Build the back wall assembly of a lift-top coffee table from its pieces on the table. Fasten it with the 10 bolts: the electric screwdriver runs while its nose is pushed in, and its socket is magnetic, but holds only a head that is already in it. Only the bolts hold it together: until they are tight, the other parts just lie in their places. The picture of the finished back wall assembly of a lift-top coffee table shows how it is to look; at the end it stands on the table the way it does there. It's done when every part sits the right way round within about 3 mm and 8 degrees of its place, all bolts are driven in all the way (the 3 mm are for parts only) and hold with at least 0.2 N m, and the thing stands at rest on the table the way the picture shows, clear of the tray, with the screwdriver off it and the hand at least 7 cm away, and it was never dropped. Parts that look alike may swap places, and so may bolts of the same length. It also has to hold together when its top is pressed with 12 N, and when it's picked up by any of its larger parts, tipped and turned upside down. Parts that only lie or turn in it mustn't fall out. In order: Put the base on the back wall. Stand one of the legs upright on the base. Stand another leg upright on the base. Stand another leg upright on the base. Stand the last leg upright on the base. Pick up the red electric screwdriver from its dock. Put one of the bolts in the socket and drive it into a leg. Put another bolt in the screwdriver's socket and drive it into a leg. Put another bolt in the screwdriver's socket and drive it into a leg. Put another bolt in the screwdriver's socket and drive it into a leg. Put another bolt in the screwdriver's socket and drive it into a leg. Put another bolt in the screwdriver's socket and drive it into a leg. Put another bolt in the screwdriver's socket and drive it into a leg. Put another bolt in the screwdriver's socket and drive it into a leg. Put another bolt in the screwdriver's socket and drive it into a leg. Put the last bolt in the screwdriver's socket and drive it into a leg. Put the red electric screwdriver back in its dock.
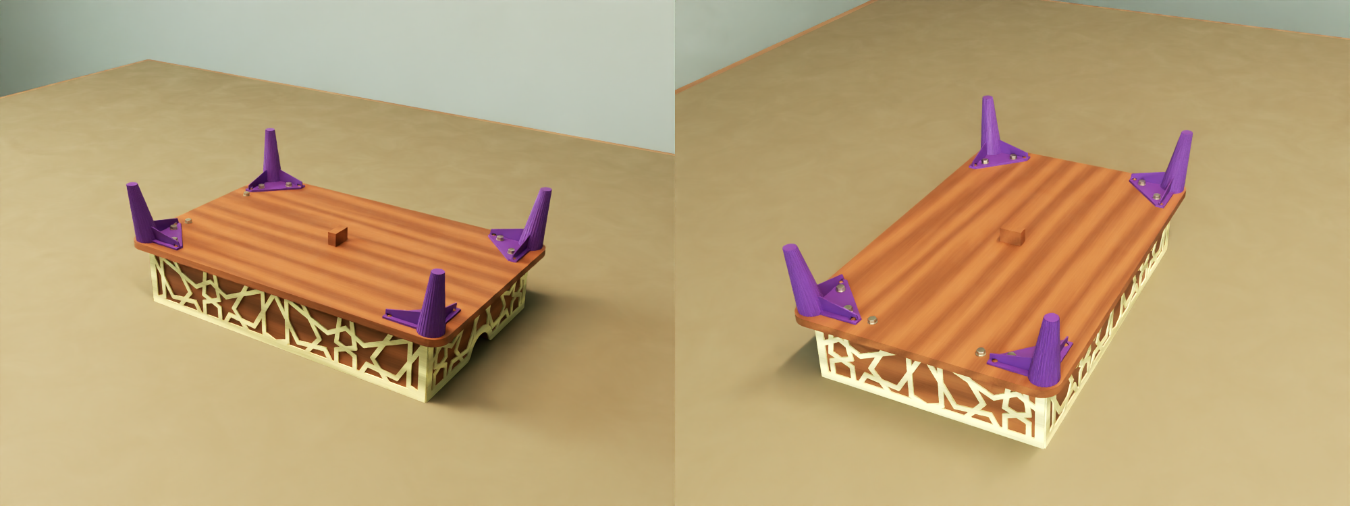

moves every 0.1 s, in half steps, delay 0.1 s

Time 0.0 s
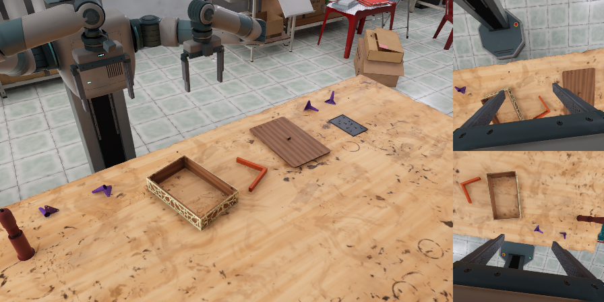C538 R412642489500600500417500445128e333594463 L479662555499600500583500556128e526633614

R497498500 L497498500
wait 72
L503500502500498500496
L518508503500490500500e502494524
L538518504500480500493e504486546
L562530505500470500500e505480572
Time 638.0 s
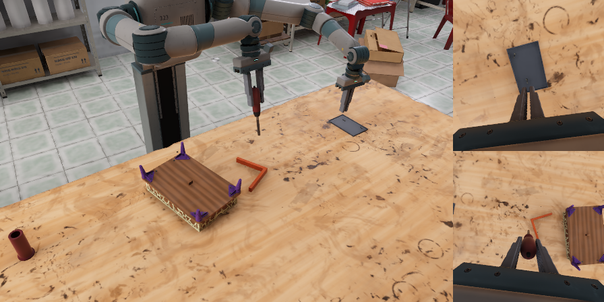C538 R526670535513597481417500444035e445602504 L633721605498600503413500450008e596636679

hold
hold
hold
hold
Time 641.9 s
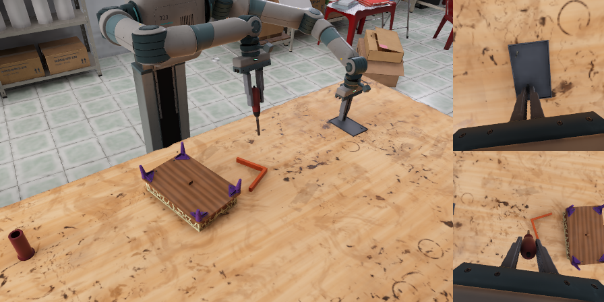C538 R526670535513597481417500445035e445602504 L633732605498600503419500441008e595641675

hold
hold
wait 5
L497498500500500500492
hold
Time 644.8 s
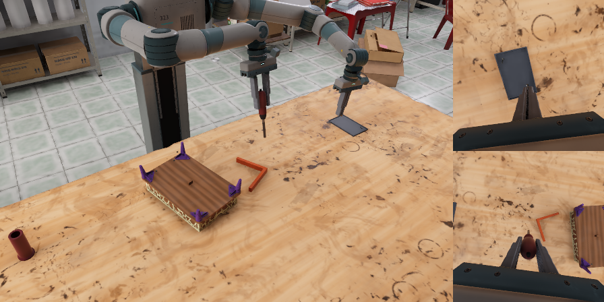C538 R533676540513597481417500445035e452606507 L625722598489599496412488454002e596639677

L425492447473538525500
L425492447472536524500
L425494447470536522500
L426494445468536521500
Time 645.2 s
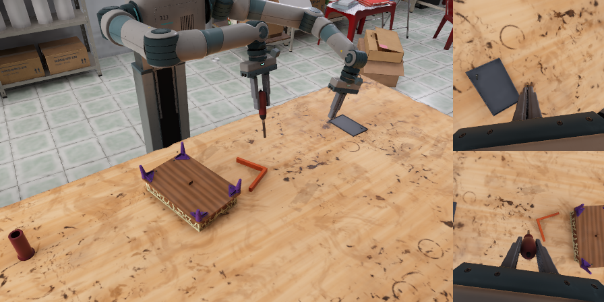C538 R533676540513597481417500445035e452606507 L614721590475596486407472475002e595641676

L426494445467536520500
L426492445465534519500
L426490445464534517500
L426490445462532516500
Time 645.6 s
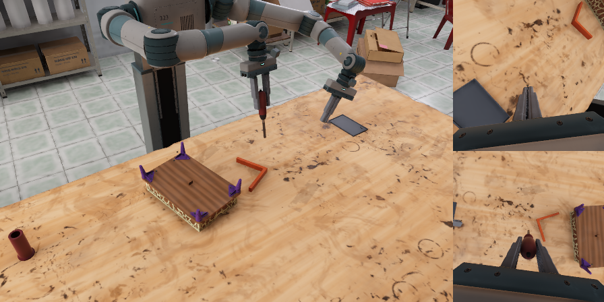C538 R533676540513597481417500444035e452606507 L603720582461589477408460498002e595644674

L426490445462532516500
L425490447461530515500
L425490447461530515500
L424488448459528514500e490536480
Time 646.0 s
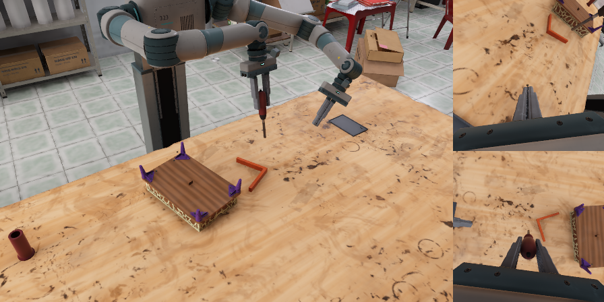C538 R533676540513597481417500445035e452606507 L593719573449580468414454521002e594649673

L422490450456528514500
L425490450455526513500
L425490447456524511500
L427488444456524511500
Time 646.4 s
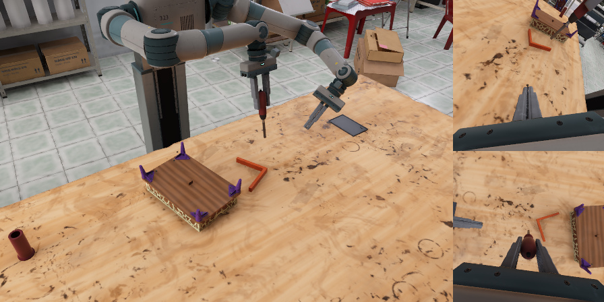C538 R533676540513597481417500445035e452606507 L582718565439568460422455544002e592655671

L429486445454522510500
L428486446454522510500
L428486446453518509500
L426486448451518508500
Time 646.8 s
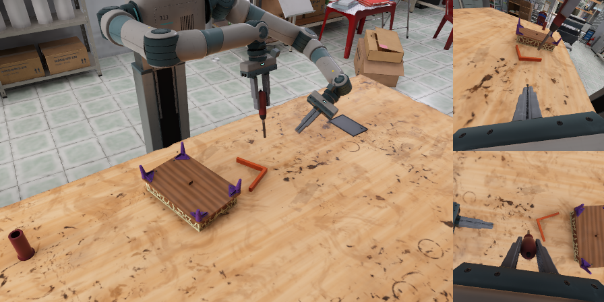C538 R533676540513597481417500445035e452606507 L571716557430554454431464563002e589662667

L426484445451516508500
L429484448451514508500
L430484450451512508500
L431488452451510508500
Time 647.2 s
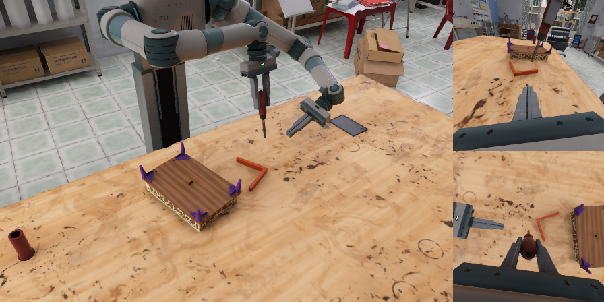C538 R533676540513597481417500445035e452606507 L560715549423539449438479576002e585671663

L433492453454510507500
L433502456464508505500
L435512457
L435520460489502501500e475530463
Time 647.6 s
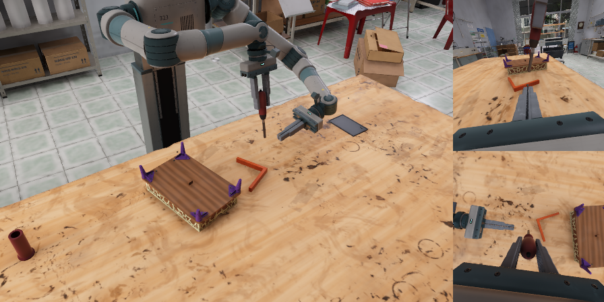C538 R533676540513597481417500444035e452606508 L551714541419523446443496582002e578681658

L439522461
L450518469
L469512481
hold
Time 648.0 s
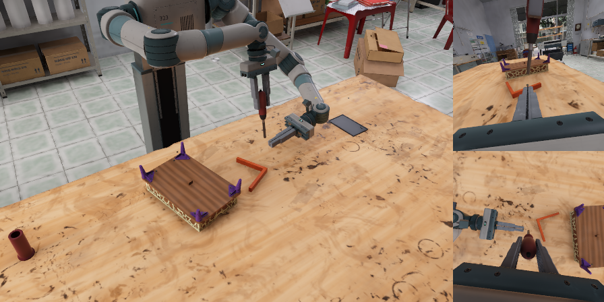C538 R533676540513597481417500445035e452606508 L542717535419520445444499583002e575685653

hold
hold
hold
hold
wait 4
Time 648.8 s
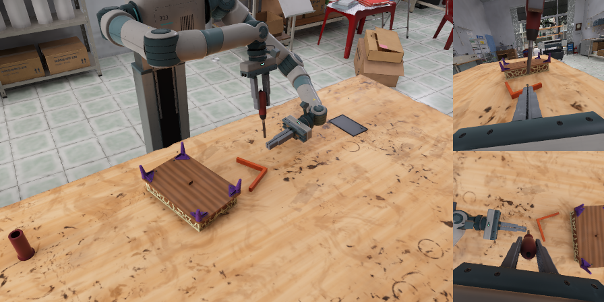C538 R533676540513597481417500445035e452606508 L540718534419520445444500583002e574686652

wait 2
R505506504
R512516507498500499500
R515526509
R514530508 L497498500
R508522506498500499500
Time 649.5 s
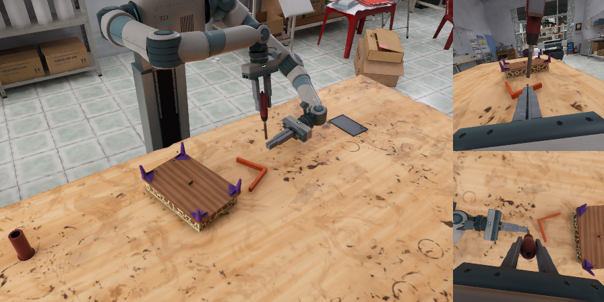C538 R535679541513597480417500445035e454607509 L540718534419520445444500583002e574686652

hold
R499504502
L496496502
hold
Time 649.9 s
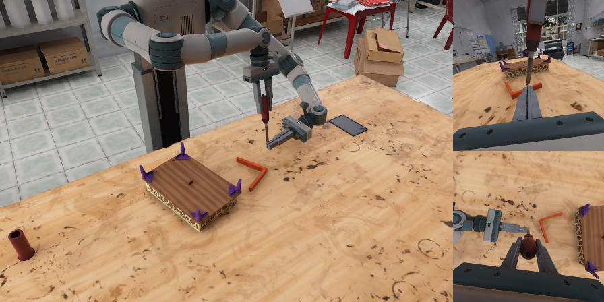C538 R536682541513597480417500445035e455609509 L540718534419520445444500583002e574686652

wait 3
R496500502
R497502500
R497506500
R497506500
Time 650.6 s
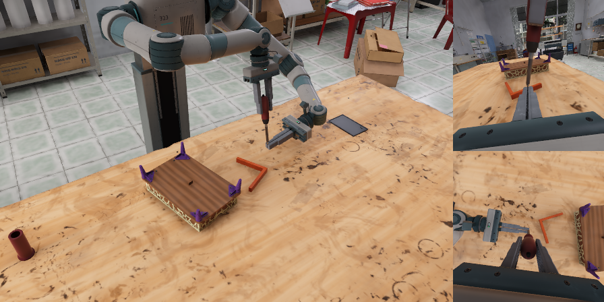C538 R536682541513597480417500445035e455609509 L540718534419520445444500583002e574686652

R497506500
R497496500
hold
hold
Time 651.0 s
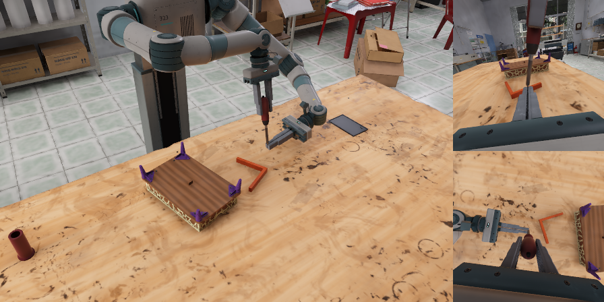C538 R536683541513597479417499445035e455610509 L540718534419520445444499583002e574686652

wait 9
R497498500
R498498499
R500498497
R502498497
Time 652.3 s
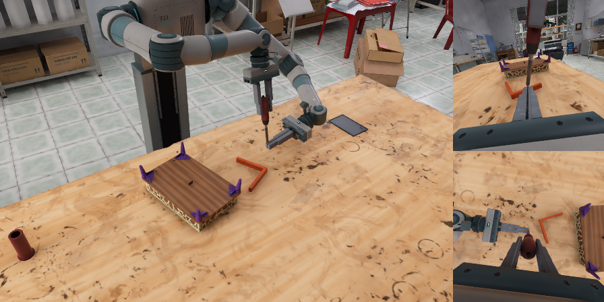C538 R536683541513597480417499445035e455610509 L540718534419520445444500583002e574686652

R504498495503500500500
R506496489508500503500
R511494483517500508500
R515492474523500513500
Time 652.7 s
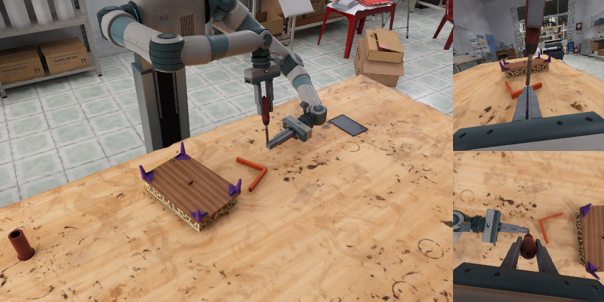C538 R536683540511598481417499445035e455610509 L540718534419520445444499583002e574686652

R519494469528500516500
R519496469528504516500
R513498477520518510500
R505500486512534504500
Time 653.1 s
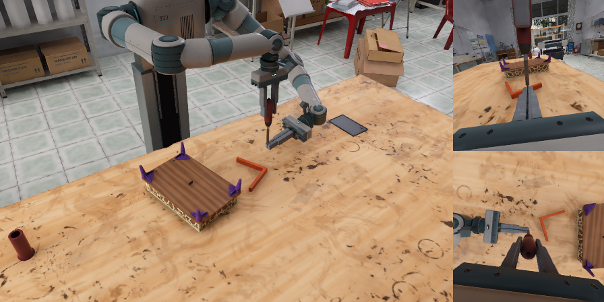C538 R539682536502600495417499445035e457612510 L540718534419520445444499583002e574686652

R499498494503546500500
R497498498500552500500
R497498500498554499500
R498498499498554499500
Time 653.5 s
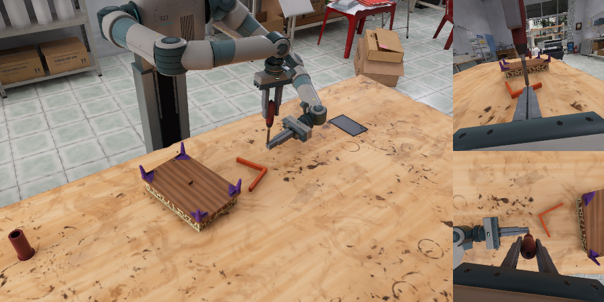C538 R540682534500600500407500462035e458613511 L540718534419520445444499583001e574686652

R498498499498556499500
R498498499498556499500
R496498499498556499500
R497498500498554499500
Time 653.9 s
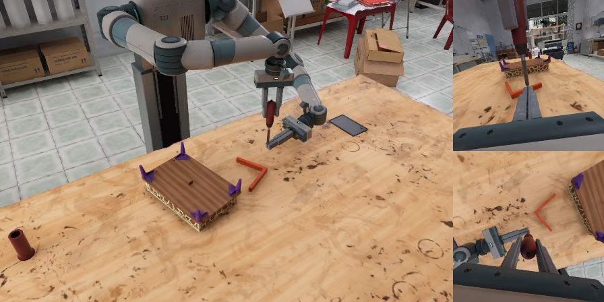C538 R540682534499600500400499490035e458613511 L540718534419520445444499583001e574686652

R497498500498554499500
R498498499498554499500
R497498500498556499500
R497498500498556499500
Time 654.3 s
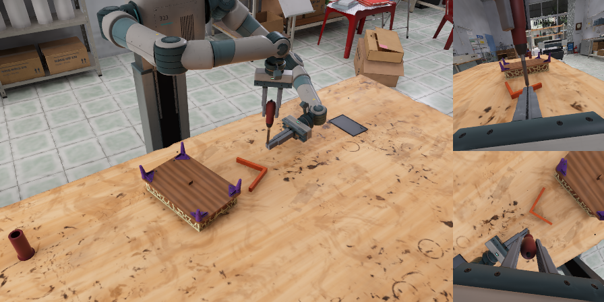C538 R540682534499600500402499519035e458613511 L540718534419520445444500583002e574686652

R497498500498556499500
R497498500498554499500
R497498500498554499500
R497498500498552499500
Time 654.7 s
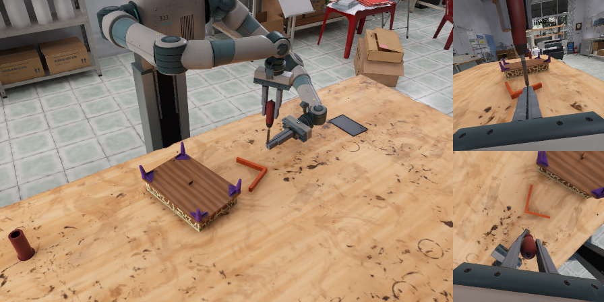C538 R540682534499600500412499547035e458613511 L540718534419520445444500583002e574686652

R497496500498538499500
hold
hold
hold
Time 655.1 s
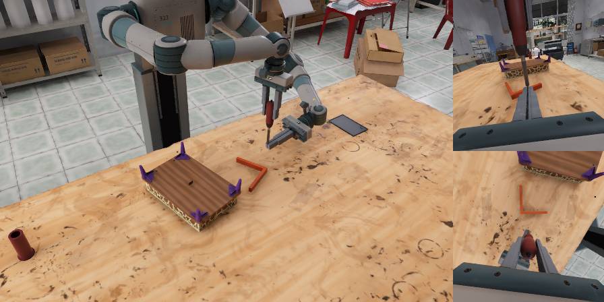C538 R540682534500600500424500565035e458613511 L540718534419520445444500583001e574686652

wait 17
R497494500
R497492500
hold
hold
hold
hold
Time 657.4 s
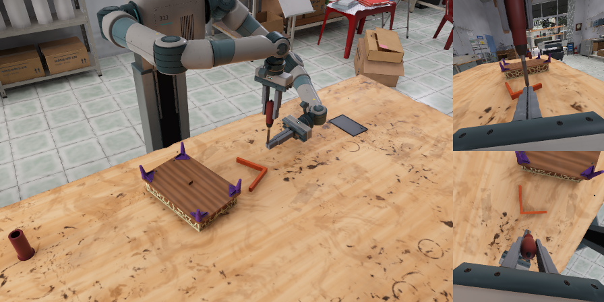C538 R540682534500600500425500566035e458613511 L540717534419519445444500583001e574686652

hold
hold
L496500502501500498514
L496500502501500498506
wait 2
R497496500
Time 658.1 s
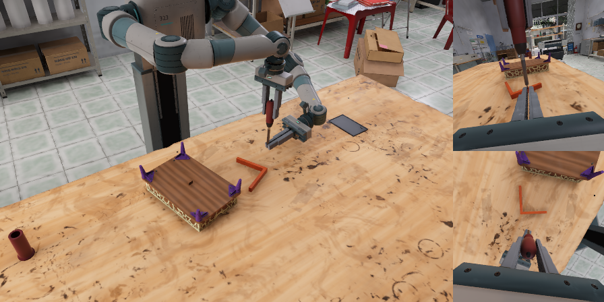C538 R540682534500600500425500566035e458612511 L540718534419520445444499583005e574686652

R497488500
R497480500
R497470500 L499498502
R497466500
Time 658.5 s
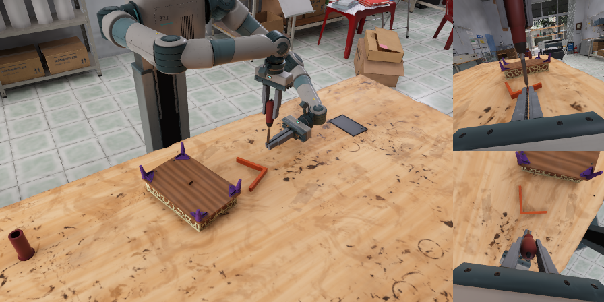C538 R540681534500600500425500566035e458612511 L540718534419520445444499583005e574685652

R496466499 L505498504
R496470499 L511498509
R496478499 L517498513
L521498516
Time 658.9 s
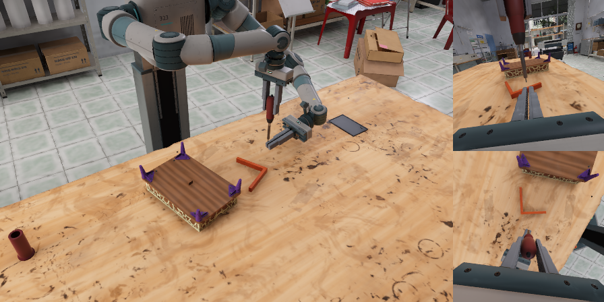C538 R540676534500600500425500566035e458609511 L540718535419520445444499583004e574685653

L516498512
hold
hold
hold
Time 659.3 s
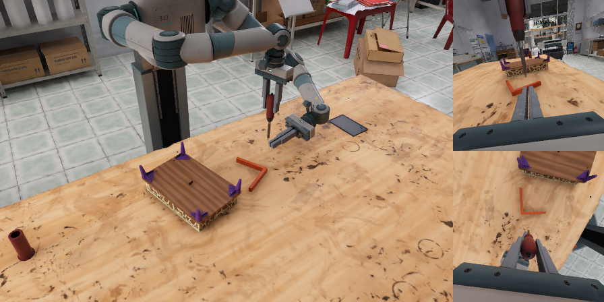C538 R540675534500600500425500566035e457609511 L543718536419520445444499583004e575685654

hold
hold
hold
hold
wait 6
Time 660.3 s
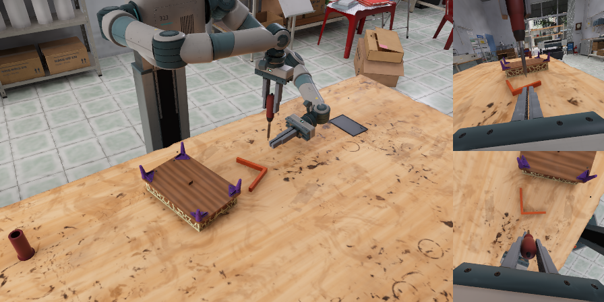C538 R540675534500600500425500566035e457609511 L544718536419520445444499583004e575685654

hold
hold
hold
hold
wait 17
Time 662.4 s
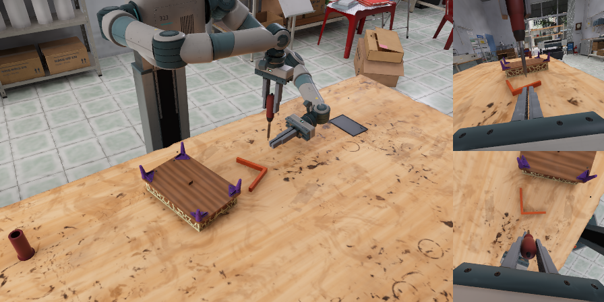C538 R540675534500600500425500566035e457609511 L544718536419520445444499583004e575685654

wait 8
R494484501 L505490506
R487464500 L522478517501500498500
R468450495500498500500 L546472528508498496500
R433452486 L571474540522496492500
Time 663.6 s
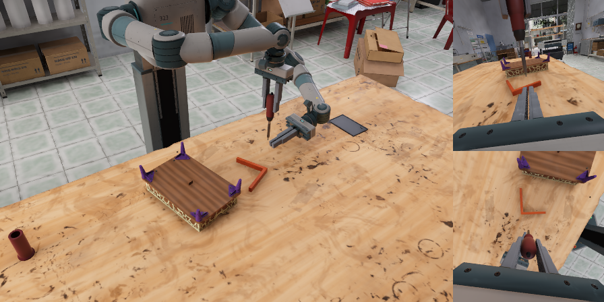C538 R540674534500600500425500566035e457608511 L545717537419520445444499583004e576684654

R402468477500496500500 L588484546535494487500
R378484468500496500500 L602492551543492483500
R367496465502496501500 L608496553546490483500
R365502466502496501500 L610498557548488481500
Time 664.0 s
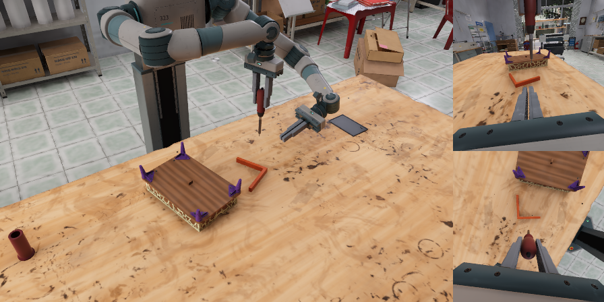C538 R528668531501600499424501565035e447604504 L557715543422532447442491581004e582675658

R363504467500496503500 L610498560546486480500
R362506469500496503500 L610498560546484480500
R362506469500496503500e378504458 L610498560544482479500
R361504471502496501500 L610498560544482479500
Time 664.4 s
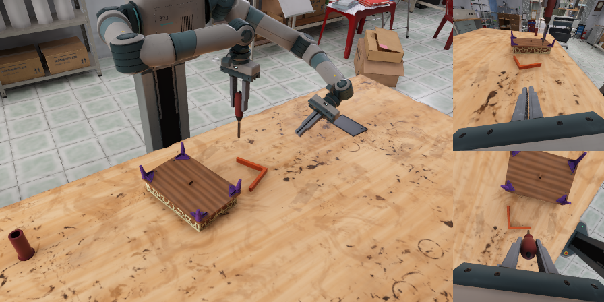C538 R509669526500600499422501563035e429605496 L574715552429551452435478573004e588664662

R359504469502496501500 L609496559543480477500
R359502469502496501500 L610496557543480477500
R360502468502496501500 L611494556542478475504
R362504469500496503500 L613494557541476476500
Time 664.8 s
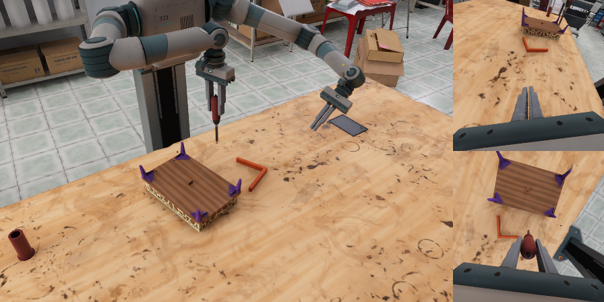C538 R488670521500600500421501561035e409606490 L590715561440569459426470560004e592655664

R371510471500496503500e372512495 L613494557540474475500
R388524474499496502500 L614496558538474474500e514452485
R415538482 L615496561538474474500
R445552490500498500500 L615494561536474473500
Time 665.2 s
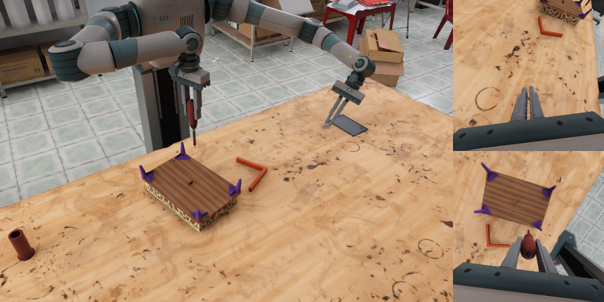C538 R469672516500600500420500560035e388608489 L608714569454583468415469543007e595648663

R470552497 L617494561535472471500
R486538499 L617494561533470470500
L617494561533470470500
L615494561532470469500
